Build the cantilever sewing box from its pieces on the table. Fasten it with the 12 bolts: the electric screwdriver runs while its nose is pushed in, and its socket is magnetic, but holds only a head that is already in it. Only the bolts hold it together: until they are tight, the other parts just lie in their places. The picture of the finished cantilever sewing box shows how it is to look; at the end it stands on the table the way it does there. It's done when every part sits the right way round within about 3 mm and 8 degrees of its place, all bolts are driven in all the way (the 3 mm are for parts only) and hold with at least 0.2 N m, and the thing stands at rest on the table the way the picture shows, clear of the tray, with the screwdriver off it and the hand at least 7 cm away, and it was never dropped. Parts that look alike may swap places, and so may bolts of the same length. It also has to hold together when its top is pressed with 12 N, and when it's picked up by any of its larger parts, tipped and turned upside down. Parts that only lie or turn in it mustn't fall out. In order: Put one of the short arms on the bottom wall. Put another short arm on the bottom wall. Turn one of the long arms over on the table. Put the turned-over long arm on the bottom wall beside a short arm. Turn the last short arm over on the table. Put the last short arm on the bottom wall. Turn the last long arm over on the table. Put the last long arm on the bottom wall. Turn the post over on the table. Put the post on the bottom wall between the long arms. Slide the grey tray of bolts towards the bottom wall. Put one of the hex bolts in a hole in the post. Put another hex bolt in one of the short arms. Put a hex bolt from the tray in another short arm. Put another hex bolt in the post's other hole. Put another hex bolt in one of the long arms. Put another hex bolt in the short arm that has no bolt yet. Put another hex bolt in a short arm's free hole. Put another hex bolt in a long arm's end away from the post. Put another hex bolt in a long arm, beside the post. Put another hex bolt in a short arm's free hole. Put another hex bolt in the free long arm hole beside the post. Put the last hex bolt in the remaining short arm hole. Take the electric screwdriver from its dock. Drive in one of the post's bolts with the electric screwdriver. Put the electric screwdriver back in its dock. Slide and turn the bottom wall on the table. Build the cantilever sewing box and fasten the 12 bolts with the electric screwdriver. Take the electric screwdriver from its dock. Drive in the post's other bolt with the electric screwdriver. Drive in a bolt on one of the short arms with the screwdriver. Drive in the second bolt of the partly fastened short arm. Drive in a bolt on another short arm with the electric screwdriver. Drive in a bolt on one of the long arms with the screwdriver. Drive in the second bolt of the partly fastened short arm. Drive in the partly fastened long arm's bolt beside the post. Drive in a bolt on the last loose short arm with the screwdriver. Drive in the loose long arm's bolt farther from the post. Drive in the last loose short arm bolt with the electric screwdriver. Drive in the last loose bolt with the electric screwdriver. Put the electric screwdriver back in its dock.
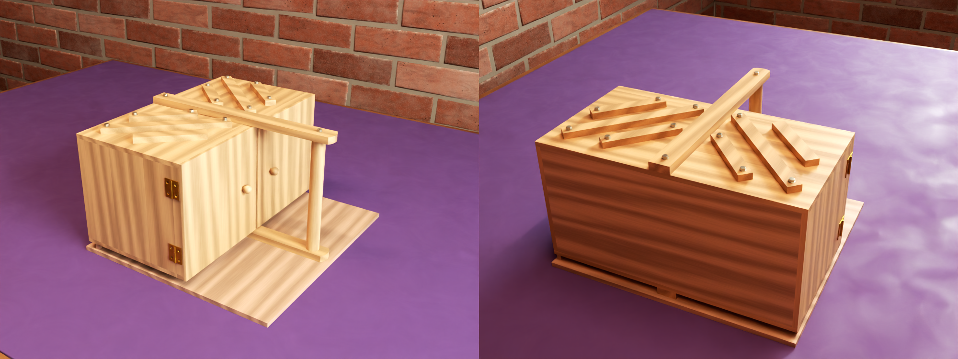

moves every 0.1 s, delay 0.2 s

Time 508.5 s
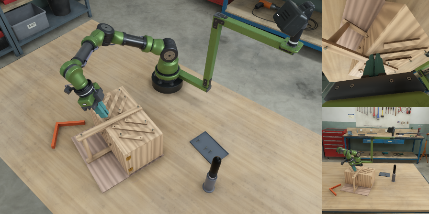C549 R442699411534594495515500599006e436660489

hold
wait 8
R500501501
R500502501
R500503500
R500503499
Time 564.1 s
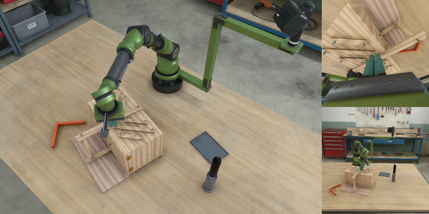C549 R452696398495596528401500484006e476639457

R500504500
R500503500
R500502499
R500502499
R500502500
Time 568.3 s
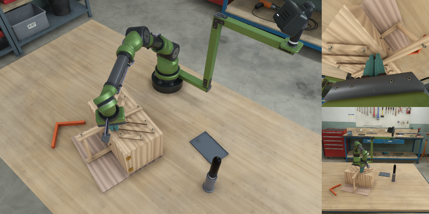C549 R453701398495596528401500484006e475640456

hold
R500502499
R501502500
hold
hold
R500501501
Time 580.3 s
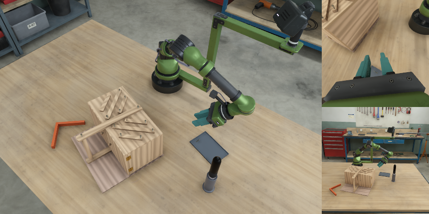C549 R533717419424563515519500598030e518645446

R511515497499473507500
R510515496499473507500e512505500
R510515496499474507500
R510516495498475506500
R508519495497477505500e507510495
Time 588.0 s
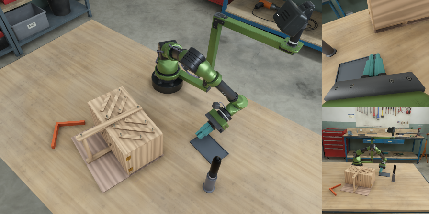C549 R536736414422549462457500590006e525654442

R492489505502527493500
R492489504501527493500
R492488504500527493500
R491488504499527493500e481500497
R490488503499527493500
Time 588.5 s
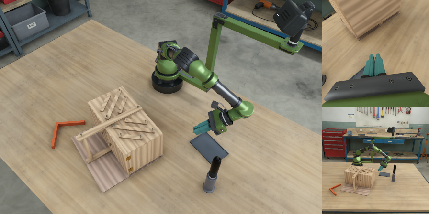C549 R533731416419559500500500600006e520654441

R490489503499527494500
R490487502498527494500
R490486502496527494500e472498500
R490485502496527494500
R489486502496527495500
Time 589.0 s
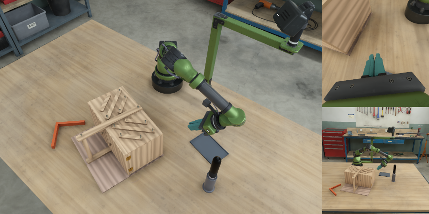C549 R527723418440570538554500584006e505652440

R489485501495527496500
R489485499495527496500
R488486498494527496500e466499508
R487486497494527497500
R486485497494527497500
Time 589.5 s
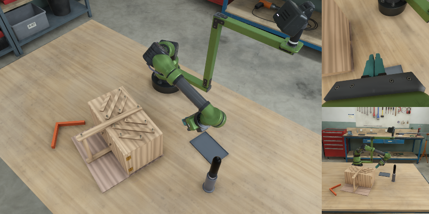C549 R521715417471579554588500547006e488650443

R486485497493527498500
R485485497493527499500e469496518
R485484496494527500500
R485484496494527500500
R484485495493527501500
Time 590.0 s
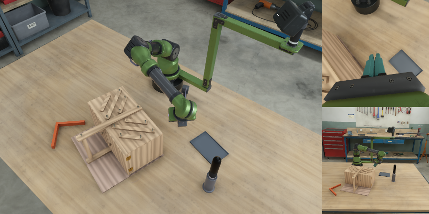C549 R513707416501586550600500497006e471648452

R483486495493527502500e478494523
R483485495494528503500
R482486495494528503500
R482488494494527504500e486493524
R482488495495527504500
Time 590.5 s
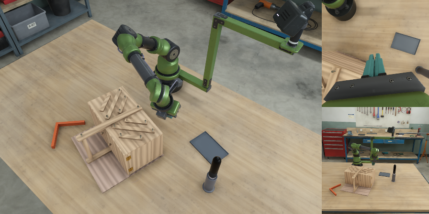C549 R504699413520592533585500448006e460643465

R482488495495527505500
R481488494495527506500
R480489494496527506500e498491519
R480489494497527506500
R481489495498527506500
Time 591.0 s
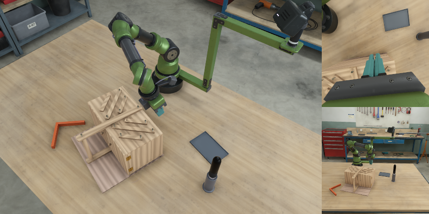C549 R493692410523597513549500413006e457638477

R481489496498527507500
R481490497498527507500e507489513
R482491498499527507500
R482492498500527507500
R482493497501527508500e511492502
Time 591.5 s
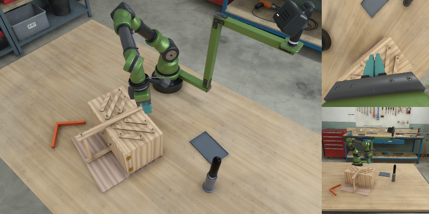C549 R484687408515599500504500400006e460633483

R484494497502527507500
R484495498503527507500
R484495499503527507500
R485496499503527506500
R486498500504527506500e505500491
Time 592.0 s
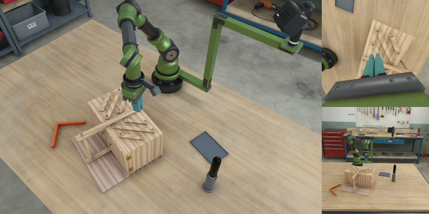C549 R474683406499600500450500413006e467628484

R487500501505527505500
R488501501505527505500
R489502501506527504500
R491503501506527504500
R492504501506527503500
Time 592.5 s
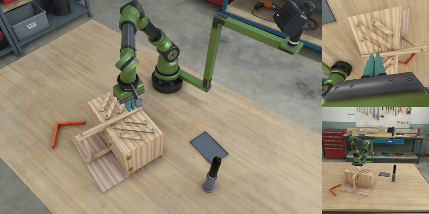C549 R468683407493599510416500445006e469628479

R494506501506527502500e497509485
R495510501506524501500
R496515501506521501500
R497516501504516500500
R499516501503510500500
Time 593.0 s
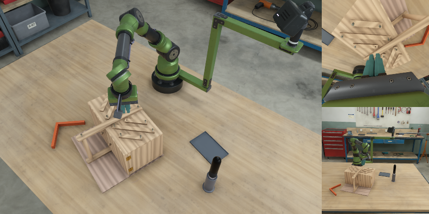C549 R464688407498597525400500495006e469633470

R499512500501505500500
R500508500500502500500
R500504500
hold
hold
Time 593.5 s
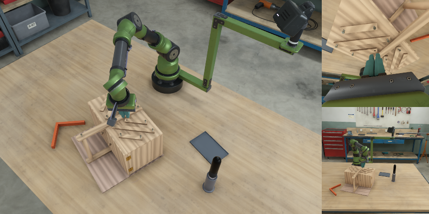C549 R463693407501596528400500505006e467635469

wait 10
R500501499
R499503498
R499506497
R499508496
R499509495
R500507497
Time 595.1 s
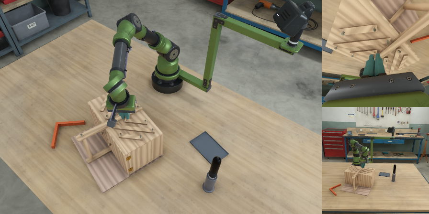C549 R463695406501596528400500505006e466636468

R500505499
R500504500
R500503500
R500503500
Re496503499
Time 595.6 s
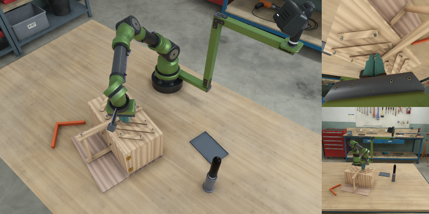C549 R463698405501596528400500505006e466637467

R500502500
hold
hold
hold
hold
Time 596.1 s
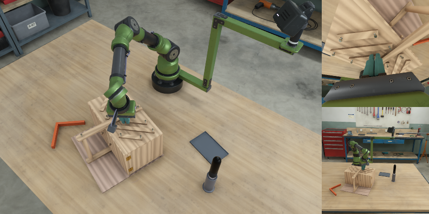C549 R463699405501596528400500505006e465638467

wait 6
R500501500
R500502500
R500503500
R500503500
R500503500
R500503500
R500502500
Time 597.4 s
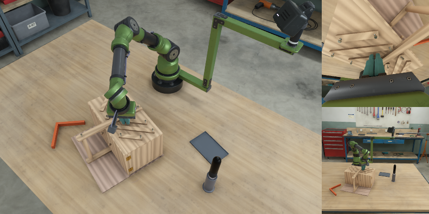C549 R463701405501596528400500505006e464639467

R500502500
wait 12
R500502501
hold
hold
R499502501
hold
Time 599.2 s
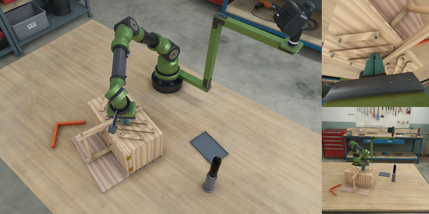C549 R463701405501596528400500505006e464639467

hold
R499502500
hold
R500502499
hold
R501502500
R500502501500500500500
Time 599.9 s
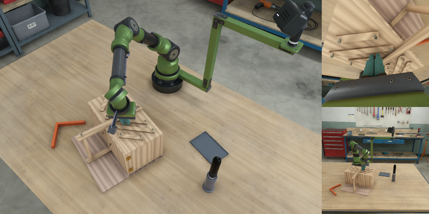C549 R463701405501596528400500505006e464639467

R499502501
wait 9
R499502501500500500514
R499502501500500500507
R499501500
R499501500501500501500
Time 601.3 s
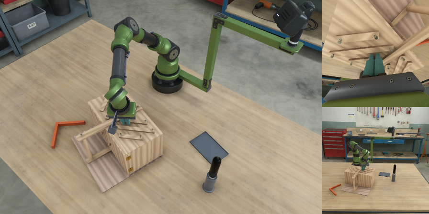C549 R463701405502596527400500505006e464639467

hold
R500500500500500500500
hold
hold
hold
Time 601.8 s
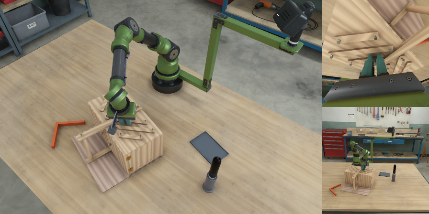C549 R463701405501596528400500505013e464639466

hold
hold
hold
hold
hold
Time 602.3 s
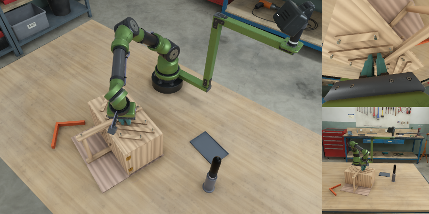C549 R463701405501596528400500505013e464639466

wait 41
R500499500
R500497500
R500494501499500500500
R500491503497500500500
R499488506493500500500
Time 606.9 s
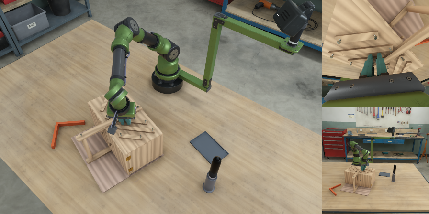C549 R463701405501596528400500505013e464639466

R498485510489500501540
R498484513487500501540
R498485513487500500540e501482540
R498489511489500500540
R499493508492500500540
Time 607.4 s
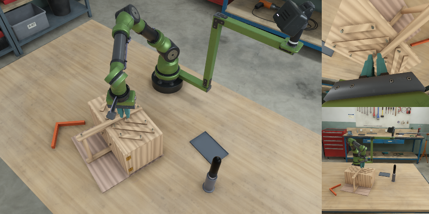C549 R462694409500599513400499505017e465631479

R500496505495500500540
R500498502498500500534
hold
hold
hold
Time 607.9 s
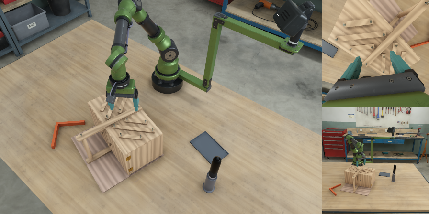C549 R462690413500600500400500505094e466626491

hold
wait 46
R500499500501498501500
R500498499501495501500
R500495498502490502500
R501493498503484504500
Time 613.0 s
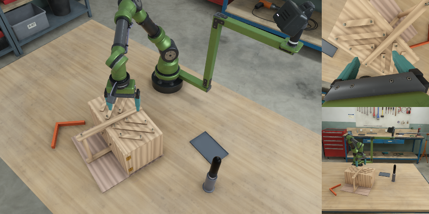C549 R462690413499600501400499501094e467626490

R502492497504479505500
R501491495505476506500e503502489
R502490494506474506500
R502490494506474506500
R502490494506474506500
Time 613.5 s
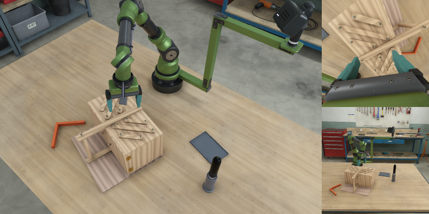C549 R462685411488599506408492462094e469626485

R502491494507474505500
R502491494508475505500
R503492494508475505500e505501490
R503492494508474506500
R503492493508474506500
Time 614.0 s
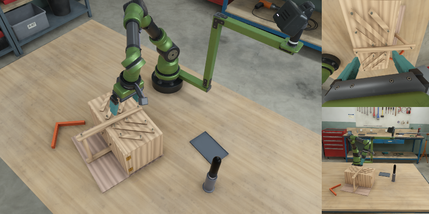C549 R464680407474596510437492423094e473626479

R504492493509474506500
R504492492510475505500
R505491491510475505500
R505491490510474506500
R506491490511474507500e508501492
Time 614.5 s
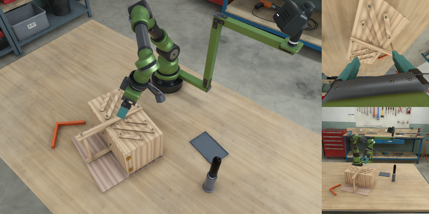C549 R466676403459591510481503402094e478626474

R506491490511475507500
R506492490512475506500
R506492490512475507500
R508492490512475507500
R509492490513475507500
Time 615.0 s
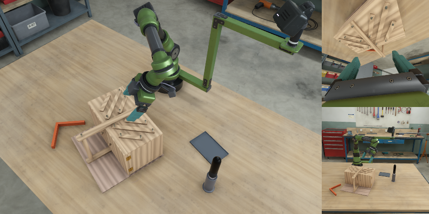C549 R469672398446584506523522405094e483626471

R510492489513476508500
R510492489513477508468
R511492489513477508500
R511493490512478508500e506500497
R511494490512479509500
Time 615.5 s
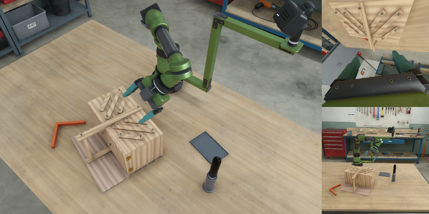C549 R475667392432573497558551436087e490626468

R511495490512480509500
R512495491512482508500
R511495491511483508500
R511496491511484508500
R511496491510485508500
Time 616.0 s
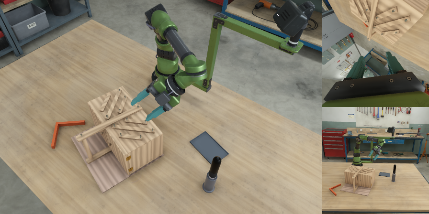C549 R481664387424564486565571473062e494626467

R512497492509486508500
R511497493509487508500
R510497494508488507500
R510498494508489506500
R507499496505492505500
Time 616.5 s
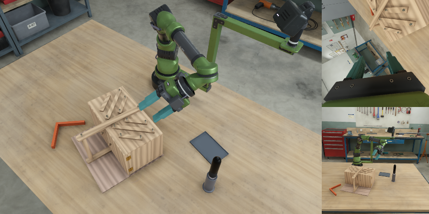C549 R487662383421556476557582503062e498626466

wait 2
R500500500500500500500
hold
R501500499501499501500
R505499497504496503500
R508499496506492505500
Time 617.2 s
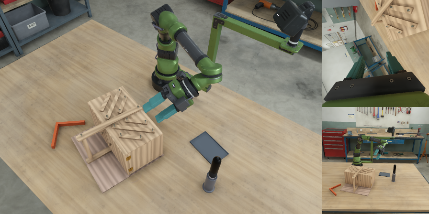C549 R489662382420553473552585511062e499626466

R508499495506491506500
R508499495506491506500
R508499495506492506500e501502497
R509499495506492506500
R509500496506492506500
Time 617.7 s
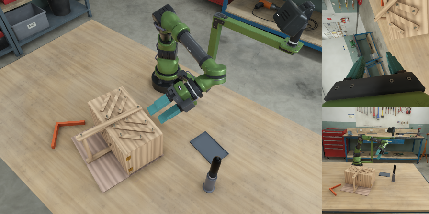C549 R493661379419548467541587527062e500626465

R509499496505492506500
R509499496505493506500
R509500496505493506500
R510501496506493506500
R510501496506492507500
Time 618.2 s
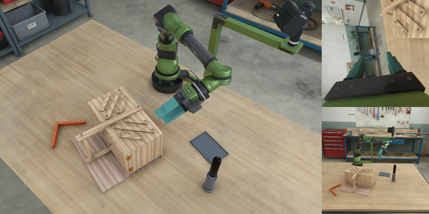C549 R497661377419543460528588540062e502626465

R510501496506492507500
R511501496505492507500
R512501496506492508500
R513502496507491509500
R514502496507491509500
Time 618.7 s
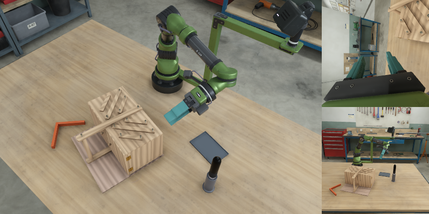C549 R503661375420537452508585553062e505627464

R515502496507491509500
R517503496507490510500
R517505496507489512500
R519507496508489513500
R521508496508489514500e505504495
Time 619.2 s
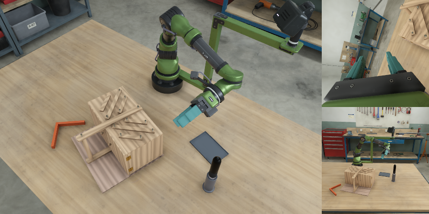C549 R511662373423530444485577562062e507627464

R523511497509488515500
R524514497509487516500
R527516497508487517500
R528520497508487518500
R530526498508487519500
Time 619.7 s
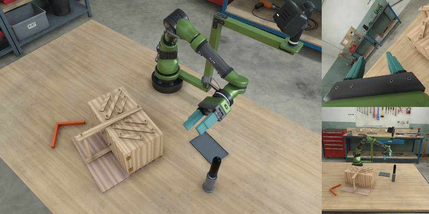C549 R524669371431519430448555565062e512629461

R530531499508488520500
R529535501507488519500
R527539502506489518500e518518485
R524543503504491516500
R520544503503493513500
